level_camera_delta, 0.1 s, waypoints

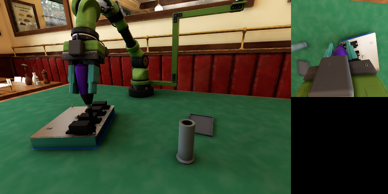R -168 93 368, -5 93 -36, -99 -1 13, 41. Camera 283, -1 31 95, 100 4 0

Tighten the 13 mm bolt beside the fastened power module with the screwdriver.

R501471500498500500460
